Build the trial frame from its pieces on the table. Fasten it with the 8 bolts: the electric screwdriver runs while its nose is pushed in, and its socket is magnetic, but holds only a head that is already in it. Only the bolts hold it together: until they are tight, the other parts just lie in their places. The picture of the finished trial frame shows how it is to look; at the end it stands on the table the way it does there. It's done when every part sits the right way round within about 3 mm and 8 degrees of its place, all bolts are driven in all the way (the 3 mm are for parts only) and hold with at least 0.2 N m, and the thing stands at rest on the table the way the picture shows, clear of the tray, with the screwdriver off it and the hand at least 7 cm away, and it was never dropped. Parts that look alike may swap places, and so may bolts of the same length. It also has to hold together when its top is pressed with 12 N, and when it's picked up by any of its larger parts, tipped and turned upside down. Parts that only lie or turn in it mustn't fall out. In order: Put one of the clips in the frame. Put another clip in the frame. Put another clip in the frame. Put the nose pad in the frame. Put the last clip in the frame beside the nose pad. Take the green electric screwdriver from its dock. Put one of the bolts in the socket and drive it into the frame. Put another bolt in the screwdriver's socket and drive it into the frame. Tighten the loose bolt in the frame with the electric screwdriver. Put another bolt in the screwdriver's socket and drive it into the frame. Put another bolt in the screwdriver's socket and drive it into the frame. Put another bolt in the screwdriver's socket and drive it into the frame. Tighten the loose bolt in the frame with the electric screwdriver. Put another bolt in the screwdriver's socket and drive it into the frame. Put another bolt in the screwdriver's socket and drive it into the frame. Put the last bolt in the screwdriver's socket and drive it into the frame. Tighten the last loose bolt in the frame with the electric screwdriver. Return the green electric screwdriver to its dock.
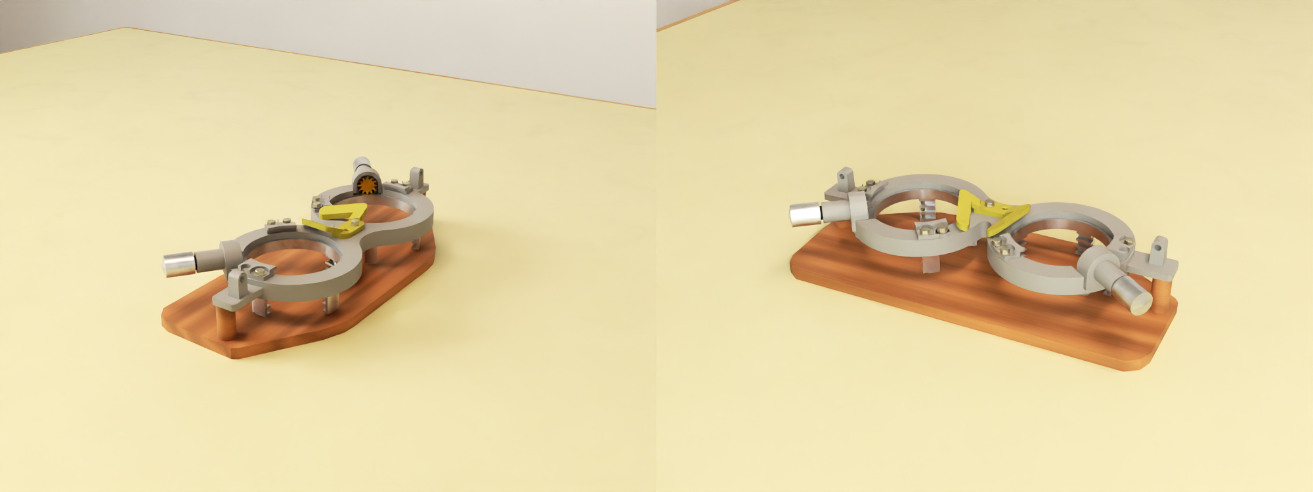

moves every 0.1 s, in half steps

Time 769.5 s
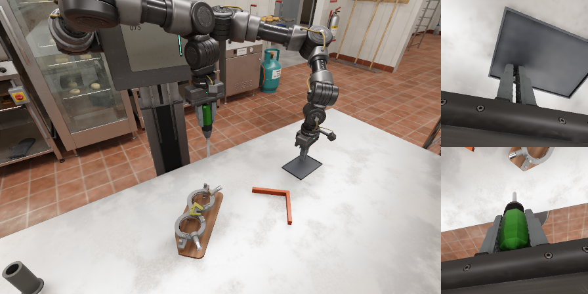C536 R487595415501600500416500447033e435505388 L585658446500600500429500430006e591553495

L500494500
L502490496
L506490492
L510494487
L510500484
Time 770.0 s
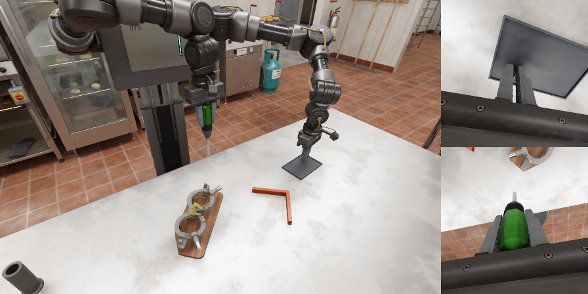C536 R487595415501600500416500447033e435505388 L587657444500600500429500430006e591552494

L507506486
L505508493
L503506497
L502504499500500500506
hold
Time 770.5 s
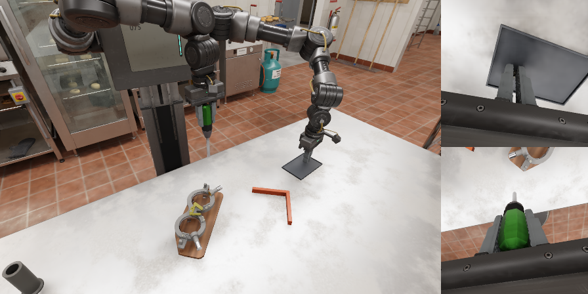C536 R487595415501600500416500446033e435505388 L588658442500600500429500430006e590553492

hold
hold
hold
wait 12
L498496501
L498494501
